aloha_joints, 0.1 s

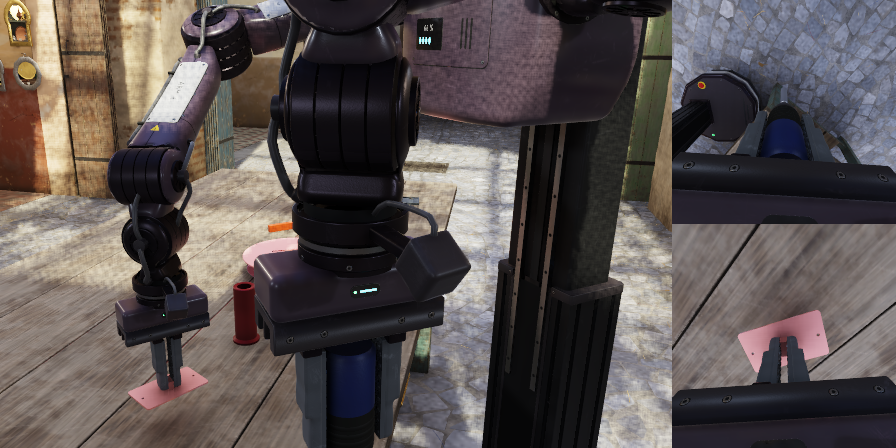R joints 75 16 -116 68 -57 -4 -133, 499 -96 829, 0 0 -100, 99 13 0, 7. L joints 100 66 -111 104 -78 1 33, 447 342 1028, 0 0 -100, 100 -8 0, 37. Torso joints 858. Base. Camera 602 642 1273, -42 -86 -30, -90 43 1
[1.745, 1.155, -1.938, 1.821, -1.355, 0.013, 0.574, 0.33, 1.301, 0.271, -2.022, 1.185, -0.988, -0.063, -2.318, 0.06, 0.858, 0.000, 0.000, 0.000]

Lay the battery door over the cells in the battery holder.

[1.747, 1.156, -1.937, 1.822, -1.358, 0.014, 0.575, 0.00, 1.365, 0.279, -1.991, 1.321, -1.063, -0.082, -2.265, 0.00, 0.858, 0.000, 0.000, 0.001]
